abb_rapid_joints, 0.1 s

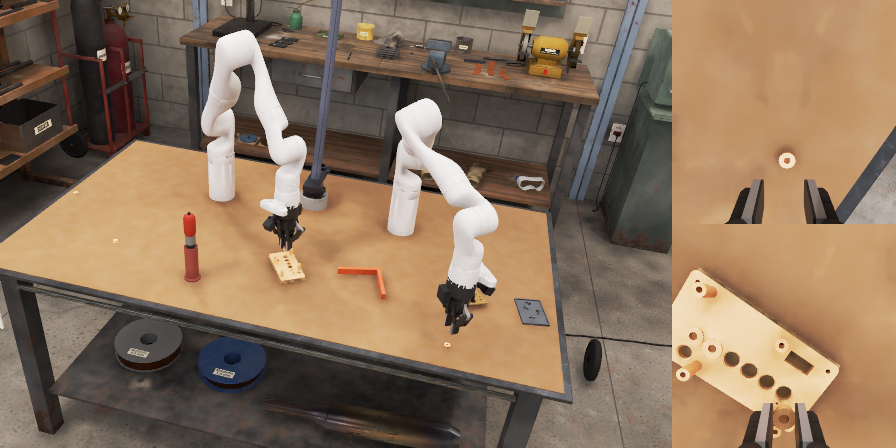R joints 36 40 -17 101 16 42 98, 376 10 71, -1 1 -100, -36 -93 0, 15. L joints -4 53 35 73 -31 64 -78, 610 539 84, 0 -1 -100, 87 50 -1, 28. Camera 1915 461 1125, -84 -16 -52, -23 97 8
T_ROB_R: MoveAbsJ [35.8,39.6,-16.6,100.7,15.5,41.9,98.2], vmax, fine, tool0;
T_ROB_R: g_MoveTo 14.6;
T_ROB_L: MoveAbsJ [-3.9,53.1,35.1,72.6,-31.2,64.0,-78.2], vmax, fine, tool0;
T_ROB_L: g_MoveTo 27.7;

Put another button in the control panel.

T_ROB_R: g_MoveTo 7.8;
T_ROB_L: MoveAbsJ [-3.6,53.4,35.3,72.8,-31.2,63.3,-78.4], vmax, fine, tool0;
